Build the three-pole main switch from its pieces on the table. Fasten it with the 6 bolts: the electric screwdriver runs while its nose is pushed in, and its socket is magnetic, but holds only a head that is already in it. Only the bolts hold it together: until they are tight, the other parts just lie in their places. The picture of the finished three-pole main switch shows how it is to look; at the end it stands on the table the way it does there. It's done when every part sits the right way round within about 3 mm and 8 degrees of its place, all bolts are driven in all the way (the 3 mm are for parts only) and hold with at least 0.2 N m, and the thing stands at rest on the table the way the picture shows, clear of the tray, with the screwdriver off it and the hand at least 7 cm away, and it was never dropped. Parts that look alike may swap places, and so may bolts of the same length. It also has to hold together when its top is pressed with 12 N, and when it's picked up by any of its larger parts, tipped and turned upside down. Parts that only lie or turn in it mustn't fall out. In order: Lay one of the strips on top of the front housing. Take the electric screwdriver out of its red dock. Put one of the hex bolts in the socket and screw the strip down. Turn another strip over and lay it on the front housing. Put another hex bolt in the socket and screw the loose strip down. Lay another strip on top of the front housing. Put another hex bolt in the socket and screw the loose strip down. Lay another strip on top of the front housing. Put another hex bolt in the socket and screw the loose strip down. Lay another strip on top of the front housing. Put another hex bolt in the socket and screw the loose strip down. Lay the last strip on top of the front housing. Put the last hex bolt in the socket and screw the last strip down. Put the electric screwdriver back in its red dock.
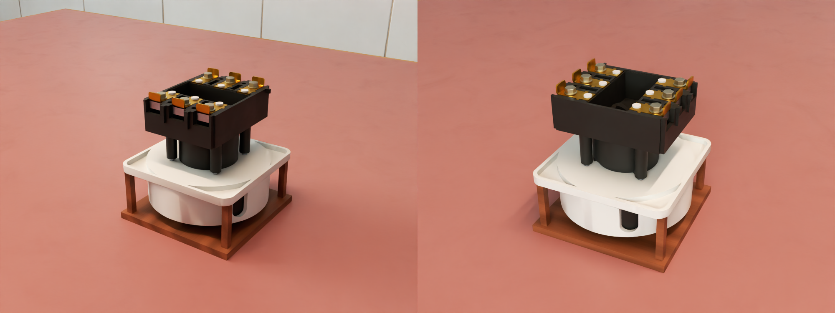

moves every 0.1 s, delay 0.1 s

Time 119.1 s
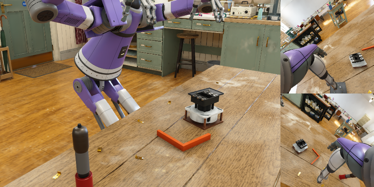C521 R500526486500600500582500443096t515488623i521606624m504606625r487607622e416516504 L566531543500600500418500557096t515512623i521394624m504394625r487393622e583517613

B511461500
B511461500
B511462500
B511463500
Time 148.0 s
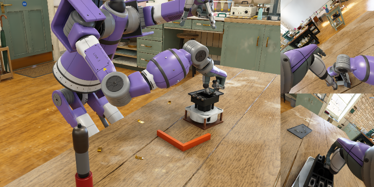C521 R573598505509599506584489553000t518541605i519553607m507545563r490543556e484580469 L551531498500600500418500557072t515512623i515395624m506457574r490460566e568517568

R500499499t500499500i500501500
Rt500498500i500502500
R500500500t500497500i500503500
hold
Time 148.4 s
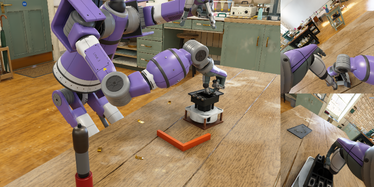C521 R573598505509599506584489553000t518540606i519555607m507545563r490543556e484580469 L551531498500600500418500557072t515512623i515395624m506457574r490460566e568517568

Rt500498500i499502500m500499504r500498504
Rt500498500i499502500m500500506r500498506
R500498500t500497500i499502500m500499505
R501491499m500500502
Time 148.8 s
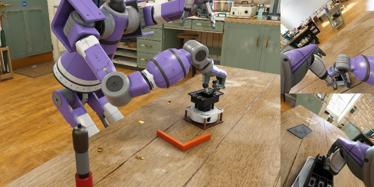C521 R573598505509599506584489553000t517537606i518558607m507544567r490541559e484580469 L551531498500600500418500557072t515512623i515395624m506456574r490460566e568517568

R502485498m500500502r500500502
R503482496498501503500t500499501m500499503r500499503
R504483495496501505500i500501501m500499503r500499503
R503489497496500506500m500500502r500500503
